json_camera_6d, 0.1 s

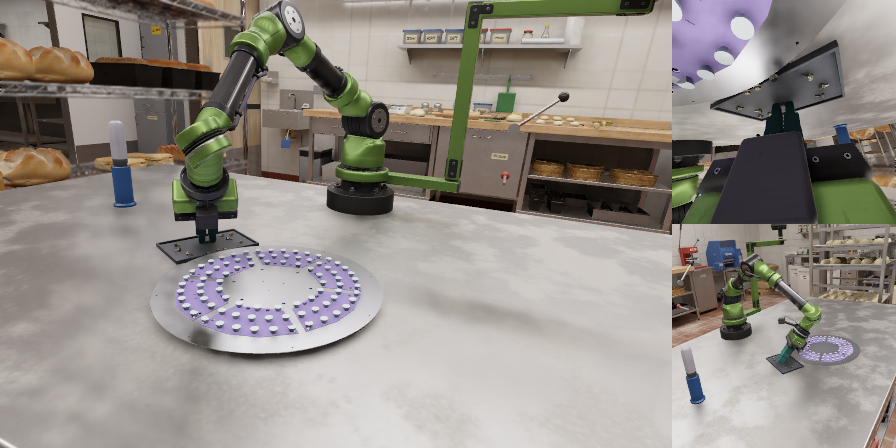R -229 17 706, -23 58 78, -94 5 -32, 6. Camera 263, 5 -95 -30
{"arm": {"position": [-0.229, 0.017, 0.706], "rotation": [0.228, 0.816, -0.531, -0.945, 0.054, -0.323], "gripper": 0.006}}

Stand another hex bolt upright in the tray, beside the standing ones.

{"arm": {"position": [-0.229, 0.016, 0.706], "rotation": [0.228, 0.816, -0.531, -0.945, 0.054, -0.323], "gripper": 0.006}}
